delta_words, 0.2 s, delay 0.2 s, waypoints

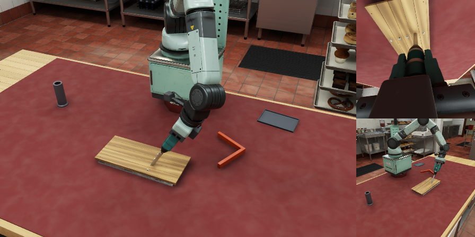R -26 663 794, -45 87 20, -40 0 -91, 32. Camera 811, 0 59 81, 100 1 0

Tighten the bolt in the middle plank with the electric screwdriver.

R left 3 up 12 away 2 tipnear 1 tipright 3 close 32
